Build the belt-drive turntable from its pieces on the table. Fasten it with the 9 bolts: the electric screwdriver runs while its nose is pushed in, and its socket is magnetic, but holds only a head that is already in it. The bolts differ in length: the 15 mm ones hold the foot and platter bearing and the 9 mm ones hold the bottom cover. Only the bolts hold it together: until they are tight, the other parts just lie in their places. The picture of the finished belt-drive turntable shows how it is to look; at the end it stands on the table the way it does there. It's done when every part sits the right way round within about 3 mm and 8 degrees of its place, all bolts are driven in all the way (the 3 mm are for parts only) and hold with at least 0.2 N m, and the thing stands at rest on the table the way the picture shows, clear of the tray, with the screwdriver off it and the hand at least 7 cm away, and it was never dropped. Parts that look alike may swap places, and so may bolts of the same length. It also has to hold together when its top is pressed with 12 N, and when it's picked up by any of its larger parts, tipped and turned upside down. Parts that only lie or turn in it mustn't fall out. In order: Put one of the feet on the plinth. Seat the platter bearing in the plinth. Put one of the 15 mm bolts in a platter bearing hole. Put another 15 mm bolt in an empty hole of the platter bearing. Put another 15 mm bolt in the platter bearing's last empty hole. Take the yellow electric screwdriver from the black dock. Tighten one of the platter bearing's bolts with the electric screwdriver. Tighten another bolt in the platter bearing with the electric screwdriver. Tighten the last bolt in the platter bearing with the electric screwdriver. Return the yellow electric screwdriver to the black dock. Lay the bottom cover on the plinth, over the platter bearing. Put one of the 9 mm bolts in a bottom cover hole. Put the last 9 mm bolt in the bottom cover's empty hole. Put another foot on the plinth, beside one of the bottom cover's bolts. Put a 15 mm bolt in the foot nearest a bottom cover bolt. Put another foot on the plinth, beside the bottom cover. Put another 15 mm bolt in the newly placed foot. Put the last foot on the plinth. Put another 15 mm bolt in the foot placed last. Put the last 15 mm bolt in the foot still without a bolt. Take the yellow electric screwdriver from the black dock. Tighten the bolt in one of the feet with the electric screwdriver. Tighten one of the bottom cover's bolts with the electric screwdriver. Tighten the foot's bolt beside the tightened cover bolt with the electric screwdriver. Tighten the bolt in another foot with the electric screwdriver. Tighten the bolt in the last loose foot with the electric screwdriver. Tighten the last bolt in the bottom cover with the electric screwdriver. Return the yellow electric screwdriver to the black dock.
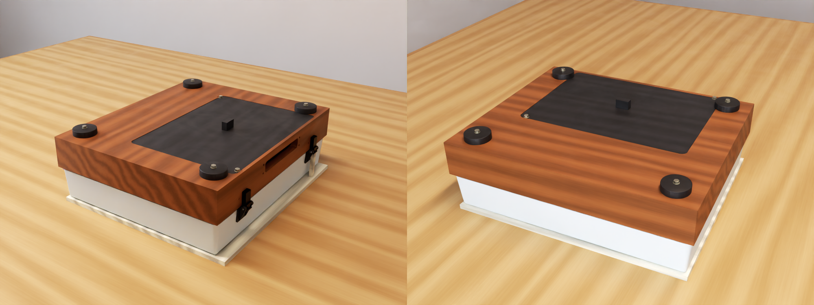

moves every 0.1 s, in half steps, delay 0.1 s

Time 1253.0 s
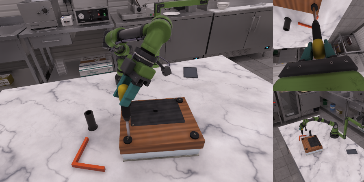C536 R484575341447580472546500411039e471553417

R505508504
R503506502
R502504501
R498502499
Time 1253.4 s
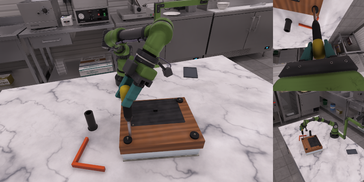C536 R485576342447580472546500411039e470553417

R497502498
R498500496
R498498496
hold
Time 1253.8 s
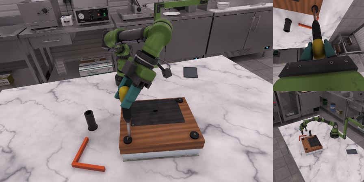C536 R484577342447580472546500411039e470553417

R498498499
R497500498
hold
R502498501
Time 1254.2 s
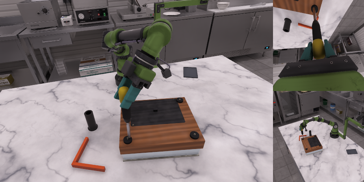C536 R484577341447580472546500411039e470553417

R503496502
R502492501
R500488500
R497486498
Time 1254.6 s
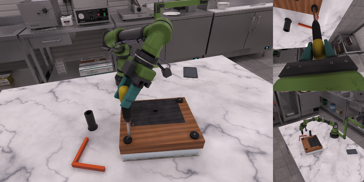C536 R484576341447580472546500411039e470553417

R492486494
R489488492
R491490491
R496488495
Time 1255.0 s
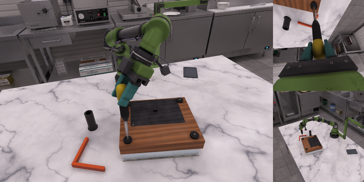C536 R482574340447580472546500411039e472553417

R501486498
R500490500
hold
hold
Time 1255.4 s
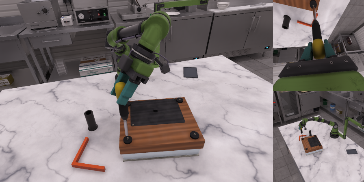C536 R482572340447580472546500411039e473553417

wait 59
R503500502
R505504506
R507508508
R509510509e490504497
